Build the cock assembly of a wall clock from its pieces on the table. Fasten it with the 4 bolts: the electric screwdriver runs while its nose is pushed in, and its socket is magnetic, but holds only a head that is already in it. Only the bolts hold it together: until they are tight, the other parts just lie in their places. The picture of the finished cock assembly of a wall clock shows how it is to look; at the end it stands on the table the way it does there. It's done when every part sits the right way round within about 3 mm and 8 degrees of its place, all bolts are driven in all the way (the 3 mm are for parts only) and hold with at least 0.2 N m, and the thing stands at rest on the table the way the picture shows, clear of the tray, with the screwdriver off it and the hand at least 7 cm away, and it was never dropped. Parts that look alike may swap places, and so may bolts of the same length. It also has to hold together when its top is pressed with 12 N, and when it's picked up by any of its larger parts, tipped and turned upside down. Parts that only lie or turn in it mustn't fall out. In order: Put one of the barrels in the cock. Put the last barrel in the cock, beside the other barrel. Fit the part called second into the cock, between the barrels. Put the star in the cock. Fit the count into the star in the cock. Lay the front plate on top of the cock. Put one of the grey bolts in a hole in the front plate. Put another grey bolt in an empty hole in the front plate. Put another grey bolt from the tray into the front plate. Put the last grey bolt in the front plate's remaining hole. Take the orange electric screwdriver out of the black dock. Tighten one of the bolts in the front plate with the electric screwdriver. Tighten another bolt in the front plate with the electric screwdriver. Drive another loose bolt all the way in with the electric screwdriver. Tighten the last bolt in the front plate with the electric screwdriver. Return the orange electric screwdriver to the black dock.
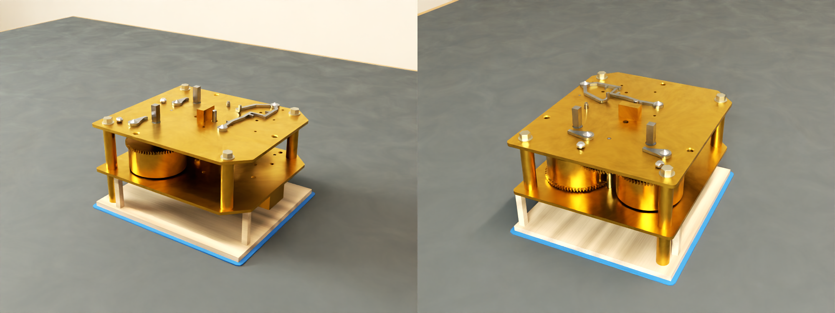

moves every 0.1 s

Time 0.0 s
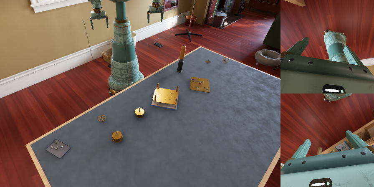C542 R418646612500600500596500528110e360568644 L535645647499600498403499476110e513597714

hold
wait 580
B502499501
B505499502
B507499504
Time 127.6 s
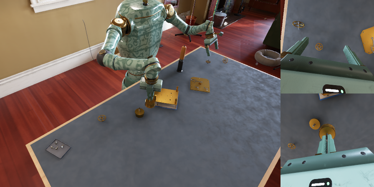C542 R516672430500600500598500478005e453627462 L652680575537590478427514433110e611664643

B501554498
B501557498
B501558498
B501557498
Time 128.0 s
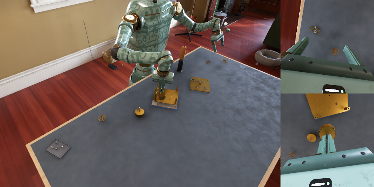C542 R533672446500600500598500478005e470627478 L670680590536590478426513434110e629664658

B501553498
R499499500 B501547498
B501538499
L499499500501500500500 B501528499
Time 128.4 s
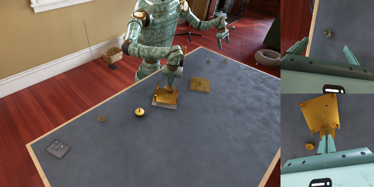C542 R547672458500600500597500477005e484627491 L684681601536590477426513434110e645664671

L498498499 B500517500
hold
hold
hold
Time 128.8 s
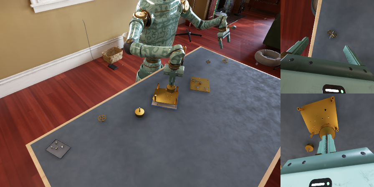C542 R548672460501600500597500477005e487627494 L686680603536591478426514434110e648663673

hold
hold
hold
hold
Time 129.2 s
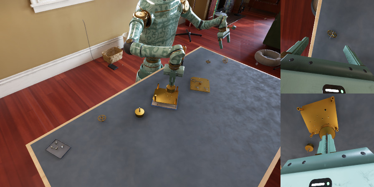C542 R549672460500600500597500477005e487627494 L686680603536591478426514434110e648663673

hold
hold
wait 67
R501504501
R505513502
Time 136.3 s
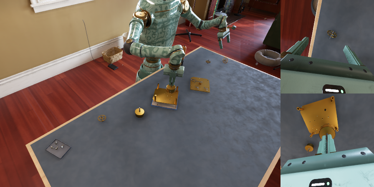C542 R549673460501600500597500477005e487627494 L686680603536591478426514434110e648663673

R506522502499499500500
R504527501
R502527501
R501523501
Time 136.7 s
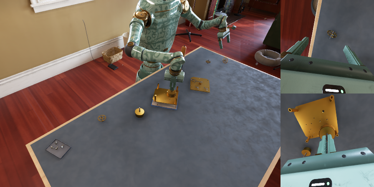C542 R551684460500600500598500478005e489632495 L686680603536591478426514434110e648663673

R500518501
R499514501
R498509501
hold
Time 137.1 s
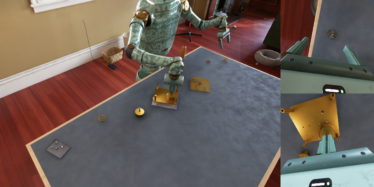C542 R551691460500600500598499478005e489635495 L686680603536591478426514434110e648663673

R499499500
hold
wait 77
R500500501
R500502501
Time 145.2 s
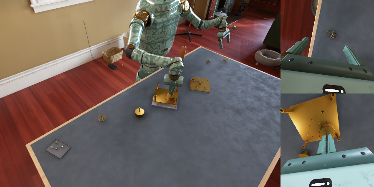C542 R551691460500600499598499478005e489635495 L686680603536591478426514434110e648663673

R500503501
R500503500
R500502500
R500501500
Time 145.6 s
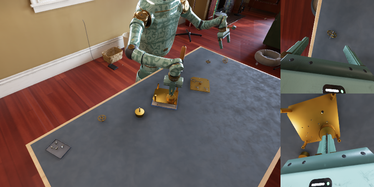C542 R551693460500600500598500478005e489636496 L686680603536591478426514434110e648663673

R499501501
hold
R499499500
hold
R500499500
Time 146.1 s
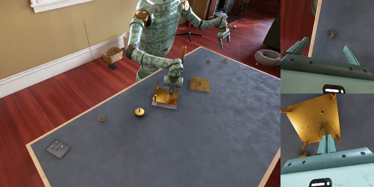C542 R551693460501600500598499478005e489636496 L686680603536591478426514434110e648663673

R500499501
hold
R499500501
hold
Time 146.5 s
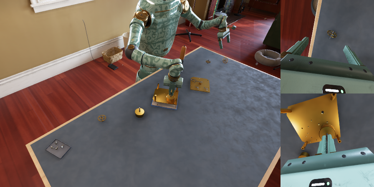C542 R551694461501600499598499478005e489637496 L686680603536591478426514434110e648663673

hold
R499499500
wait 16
R499499500500500501500
R499500501500500501514
R499500501499500501509
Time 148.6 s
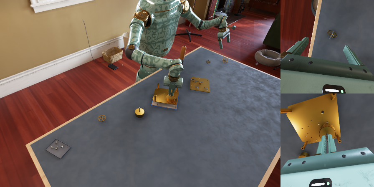C542 R550694460500600500598500478019e489637496 L686680603536591478426514434110e648663673

hold
hold
hold
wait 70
R500499500
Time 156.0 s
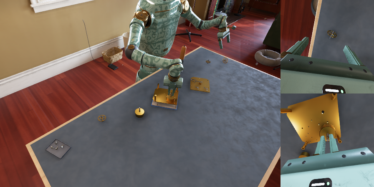C542 R550694461500600499598500478014e489637496 L686680603536591478426514434110e648663673

R500490500
R499479499500501500505
R494475496500504500500
R488479493501507500506
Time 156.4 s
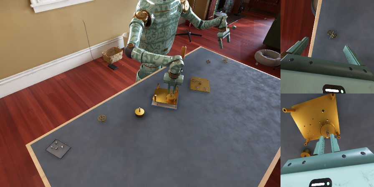C542 R549687460500600499597500476019e488633495 L686680603536591478426514434110e648663673

R482487491501512500500
R476494489500517500504
R472499487500519500500
R471501486500519500500
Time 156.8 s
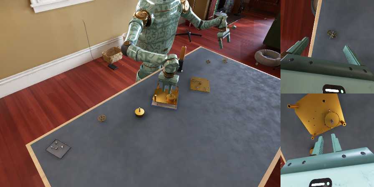C542 R540684455500600499589500455025e482631496 L686680603536591478426514434110e648663673

R470502486500519500500
R470503487500519500500
R470504486500520500500
R471506486500519500505
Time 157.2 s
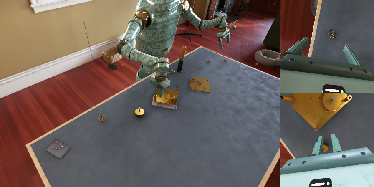C542 R528685450499600500573500431025e476629497 L686680603536591478426514434110e648663673

R471507487500519500500
R471507487499519500500
R470509488499519500497
R469511488500519500500
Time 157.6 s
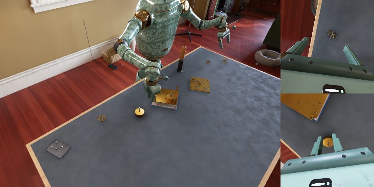C542 R516689444499600500551500414027e471629499 L686680603536591478426514434110e648663673

R470511487500519500500
R471510486500519500500
R475508488500516500500
R481507491500512500500
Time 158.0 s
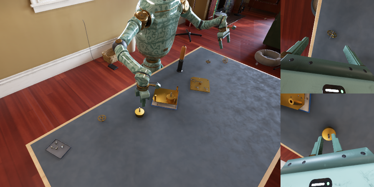C542 R505693439500600501526501403027e470629500 L686680603536591478426514434110e648663673

R488504495499507500500
R495501498499503500500
hold
hold
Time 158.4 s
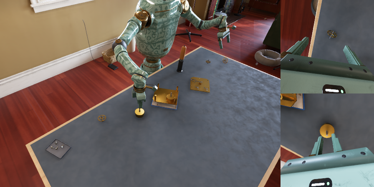C542 R502695437500600500519500402027e469630500 L686680603536591478426514434110e648663673

hold
hold
R500500501
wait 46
R500502500500500500494
R499509500500502500500
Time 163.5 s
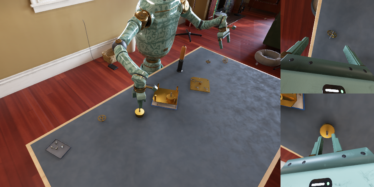C542 R502695437500600500519500402022e469630500 L686680603536591478426514434110e648663673

R498514501500503500496
R498515501
R499513500499501500497
R499512500
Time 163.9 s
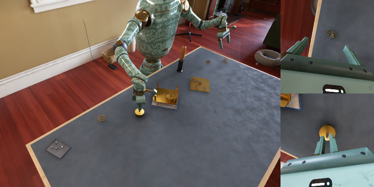C542 R501701437499600500516500401015e470632500 L686680603536591478426514434110e648663673

R500509500
R500505500
hold
hold
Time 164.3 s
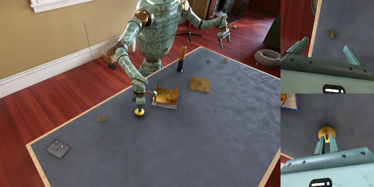C542 R501704437499600499516499401015e471633500 L686680603536591478426514434110e648663673

R500500500500500500485
hold
hold
R500499500
hold
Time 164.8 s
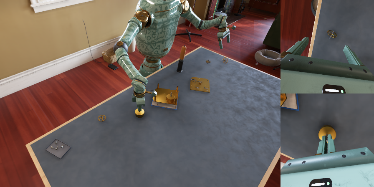C542 R501704437499600500516500401005e471633500 L686680603536591478426514434110e648663673

hold
hold
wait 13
R500492501
R500480502500499500500
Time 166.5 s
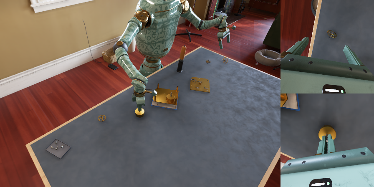C542 R501702437499600499516500401005e471633500 L686680603536591478426514434110e648663673

R504469505500492500500
R511464510500481500500
R518464515500472500500
R522466519500468500500
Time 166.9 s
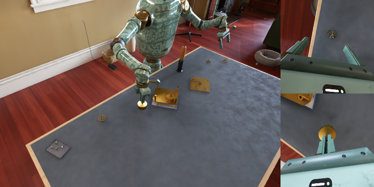C542 R506688442499600499545499411005e466628501 L686680603536591478426514434110e648663673

R525468521501465500500
R525469520501464500500
R526472518501464500500
R526475517500465500500
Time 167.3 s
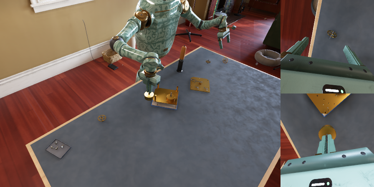C542 R516676450500600499583500444005e466625501 L686680603536591478426514434110e648663673

R525479517500465500500
R525481518500464500500
R525484518501464500500
R525486519501464500500
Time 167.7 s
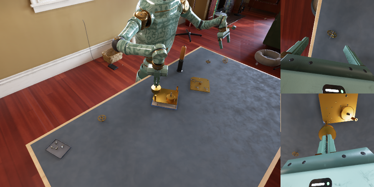C542 R526669457500600499600500494005e470625499 L686680603536591478426514434110e648663673

R524490518500465500500
R524494518500466500500
R524497518500466500500
R525499517500465500500
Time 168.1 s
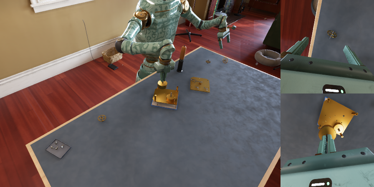C542 R536667463501600499590500544005e475626497 L686680603536591478426514434110e648663673

R525502518500465500500
R525505518500465500500
R524507518500465500500
R524509518500465500500
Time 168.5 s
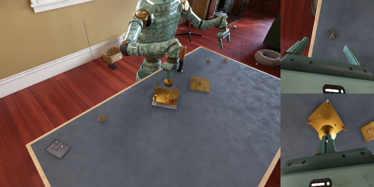C542 R547669470501600500555500583005e481630496 L686680603536591478426514434110e648663673

R521512517500468500500
R518517516500472500500
R513523512499480500500
R508529507500491500500
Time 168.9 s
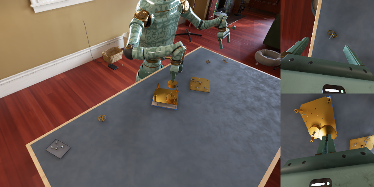C542 R554678475500600500523500597005e487636496 L686680603536591478426514434110e648663673

R503530503500498500500e503521506
R500526500
R499521499
R499516499
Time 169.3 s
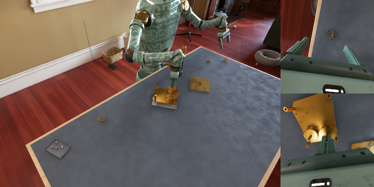C542 R554689475500600500522500597005e488644498 L686680603536591478426514434110e648663673

R499510500500500500500
hold
hold
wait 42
R500500501500499500500
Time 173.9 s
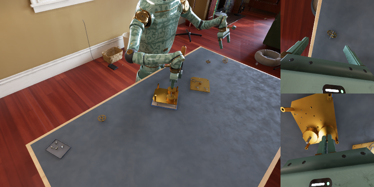C542 R554691475500600500522500598005e488645499 L686680603536591478426514434110e648663673

R500501501
R500503501500499500500
R500504500
R499503500
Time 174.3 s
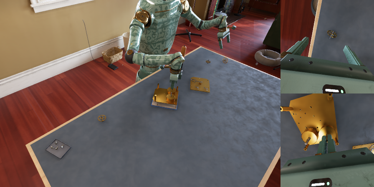C542 R554693475500600500521500598005e488646499 L686680603536591478426514434110e648663673

hold
R500500500
hold
hold
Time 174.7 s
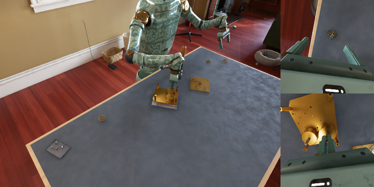C542 R554694475500600500521499598005e488646499 L686680603536591478426514434110e648663673

hold
R500499501
hold
R500500501
hold
R499500500
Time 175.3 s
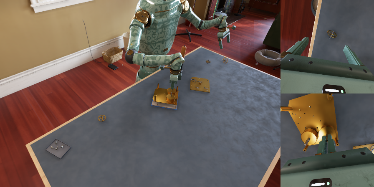C542 R554694475500600500521500598005e488647499 L686680603536591478426514434110e648663673

hold
hold
hold
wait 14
R500500501500500500514
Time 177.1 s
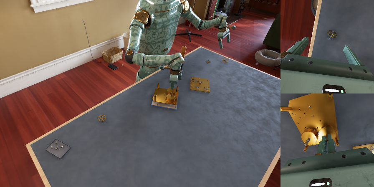C542 R554694475501600500521500598005e488647499 L686680603536591478426514434110e648663673

R500500501500500500509
hold
R500500500
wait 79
L500500500500500500479
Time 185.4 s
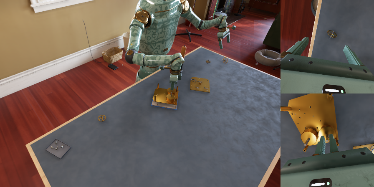C542 R554694475501600500521500598014e488647499 L686680603536591478426514434110e648663673

R500492500 L501502498503501502500
R499481501 L503507493507503506460
R495474501 L504510490510504508475
R490474501 L505511489511505509473
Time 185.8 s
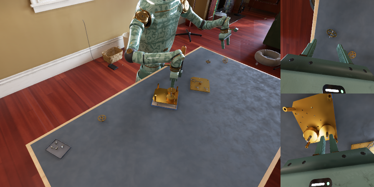C542 R554688475501600500521500598014e487643498 L687683600529595486423514438064e652661668

R480479503 L505511489511505510500
R467485505 L506512489511506511488
R457490507 L505513488511506511500e511488471
R451491508 L505513488511505510497e511485471
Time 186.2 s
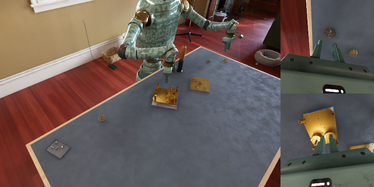C542 R541681477501600500521500598014e474637499 L690688596513599500416511447031e657657656

R449492508 L505515488511505510500e509486469
R447494508 L506517488511506511500e506488465
R446495507 L506517488510506512500e503488462
R446495506 L506516488510505511500e501487459
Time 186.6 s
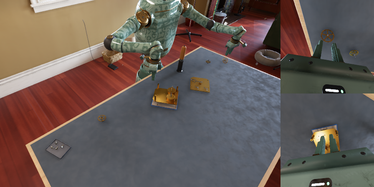C542 R519678480501600500521500598014e453624508 L693695590497599517411505456028e660651640

R448496506 L505514490508505510500
R451499507 L504512492507504508500
R451500508 L503508495504503505500
R451501508
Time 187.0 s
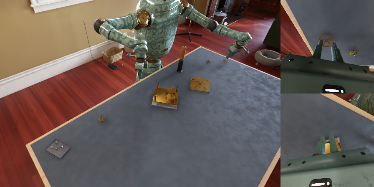C542 R498678484501600500521499598014e441603521 L695699587486595528408497461028e658647625

R450502509
R449503509 L500500500500500499500
R450504508
R453505507
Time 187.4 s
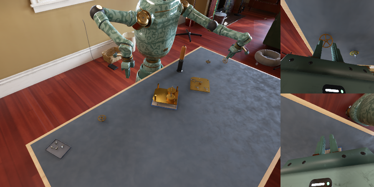C542 R477679487501600501521499598014e435590535 L695700586486595528408498461028e658647624

R463504507
R474503505e494498513
R485502503
hold
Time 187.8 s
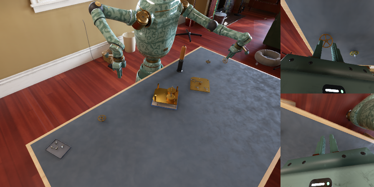C542 R466681490501600501521499598014e433588542 L695699586486595527408498461028e657646624

hold
hold
R500499500
hold
hold
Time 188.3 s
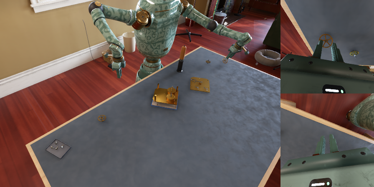C542 R465681489501600501522499598014e433588542 L695700586486595528408498461028e657646624

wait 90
L500500501500500500494
L499506503
L499513506500500500490
L499516507
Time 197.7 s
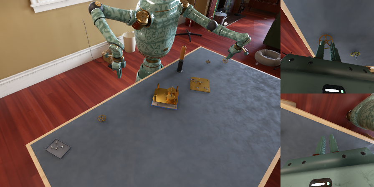C542 R465681489501600501522499598014e433588542 L695702588486595528408498461018e657648625

L499514506500500500497
L498513505
L498512504
L499507502
